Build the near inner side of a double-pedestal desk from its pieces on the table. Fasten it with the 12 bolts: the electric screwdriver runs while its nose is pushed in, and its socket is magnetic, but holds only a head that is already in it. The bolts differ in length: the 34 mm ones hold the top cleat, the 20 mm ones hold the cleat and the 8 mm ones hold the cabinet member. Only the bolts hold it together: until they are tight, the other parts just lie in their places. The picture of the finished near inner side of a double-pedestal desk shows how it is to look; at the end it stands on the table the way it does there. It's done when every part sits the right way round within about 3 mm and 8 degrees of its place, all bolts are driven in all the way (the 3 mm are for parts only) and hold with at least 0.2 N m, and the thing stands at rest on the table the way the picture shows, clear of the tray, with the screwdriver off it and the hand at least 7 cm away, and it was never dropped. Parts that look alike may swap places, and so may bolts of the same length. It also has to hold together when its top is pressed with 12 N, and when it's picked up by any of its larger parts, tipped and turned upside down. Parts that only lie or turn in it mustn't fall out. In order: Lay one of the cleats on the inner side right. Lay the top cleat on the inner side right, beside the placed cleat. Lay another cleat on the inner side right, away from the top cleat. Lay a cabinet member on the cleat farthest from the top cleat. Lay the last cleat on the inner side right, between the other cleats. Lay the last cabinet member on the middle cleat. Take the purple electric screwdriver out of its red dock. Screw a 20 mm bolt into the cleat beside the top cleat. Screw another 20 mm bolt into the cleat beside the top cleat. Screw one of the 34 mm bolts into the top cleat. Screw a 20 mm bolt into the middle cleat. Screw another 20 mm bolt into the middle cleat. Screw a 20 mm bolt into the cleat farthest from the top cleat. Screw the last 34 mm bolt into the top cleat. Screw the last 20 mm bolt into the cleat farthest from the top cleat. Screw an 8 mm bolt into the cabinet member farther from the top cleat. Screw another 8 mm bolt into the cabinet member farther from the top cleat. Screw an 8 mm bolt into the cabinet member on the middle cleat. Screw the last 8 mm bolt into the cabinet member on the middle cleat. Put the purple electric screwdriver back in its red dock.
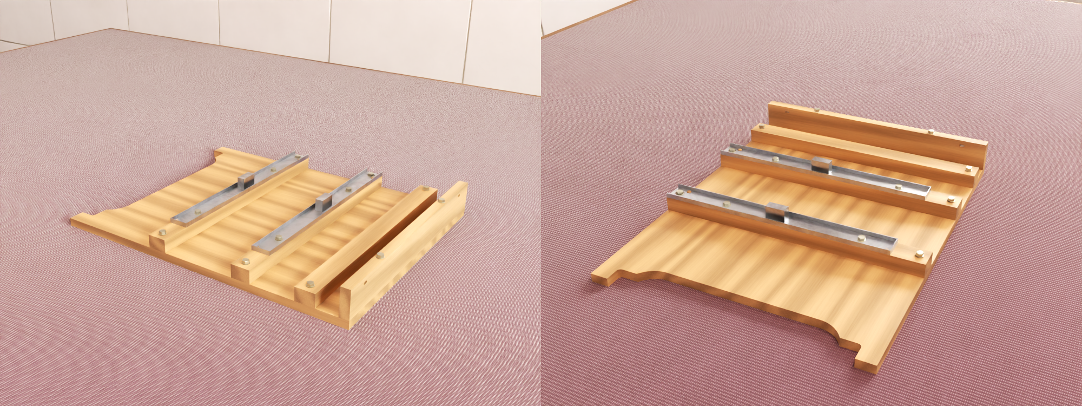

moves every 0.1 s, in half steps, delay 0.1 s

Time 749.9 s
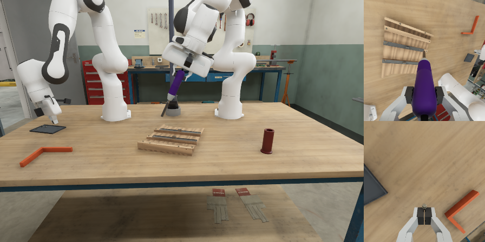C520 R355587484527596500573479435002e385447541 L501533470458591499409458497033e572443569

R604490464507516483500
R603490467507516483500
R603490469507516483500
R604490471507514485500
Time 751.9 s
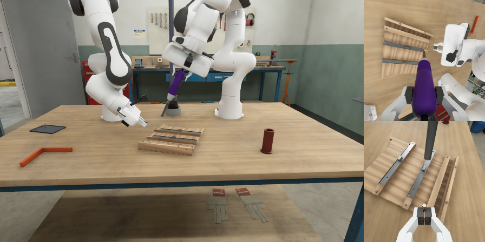C520 R467584468577564503511492401002e403453523 L501533470458591499409458497033e572443569

R562496508514510485500
R540496505509506490500
R520496502504504494500
hold
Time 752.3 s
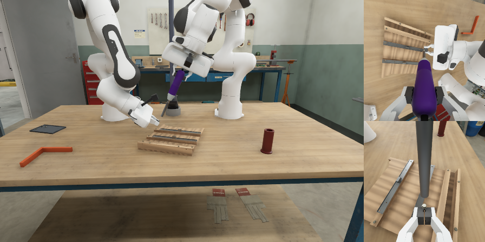C520 R479583469582557503504501400002e405455519 L501533470458591499409458497033e572443569

hold
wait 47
R500500500500500500505
hold
R498498501
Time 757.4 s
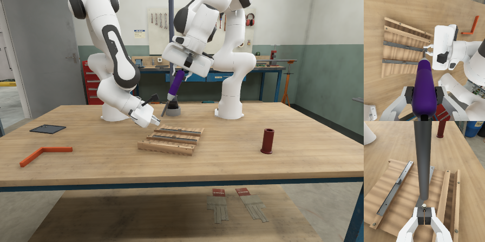C520 R479583469583556503503501400002e405455519 L501533470458591499409458497033e572443569

R500494500
R504490499
R508486499
R508484499
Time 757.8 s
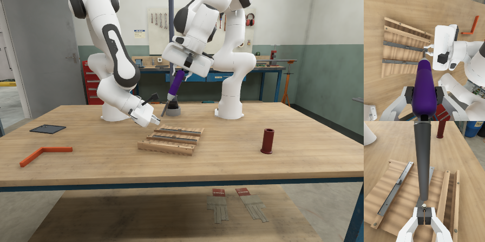C520 R479582469583556503503501400002e405455520 L501533470458591499409458497033e572443569

R507486502
R505488502
R504488501
R504488499
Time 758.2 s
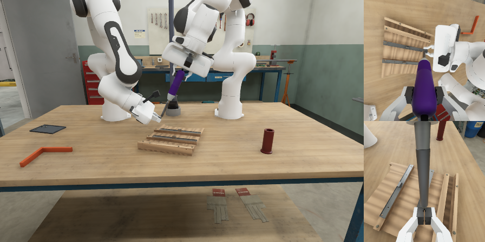C520 R480579469583556503503501400002e406453522 L501533470458591499409458497033e572443569

R506490500
R506490500
R504492501
R504492501
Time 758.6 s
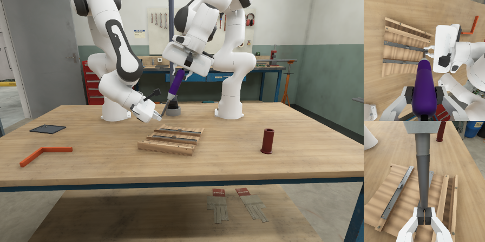C520 R481577469582557503503501400002e407452524 L501532470458591499409458497033e572443570

hold
hold
L498506501
R502500499
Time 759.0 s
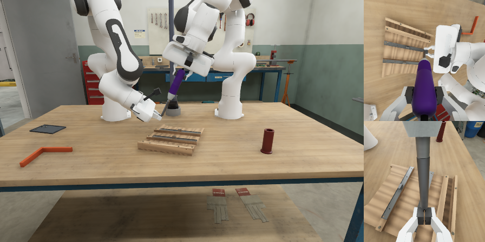C520 R481576469582557503503501400002e407452524 L501532470458591498409458497033e572443570

hold
R500502500
R500502500
hold
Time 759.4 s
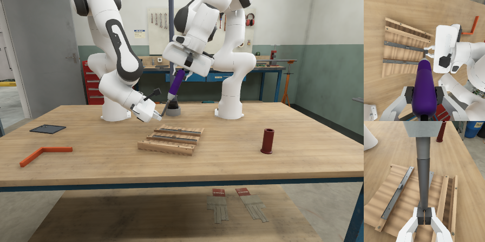C520 R481577469582556503503501400002e407453524 L501532470458591499409458497033e572443570

R500500500
hold
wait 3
Re518498509
hold
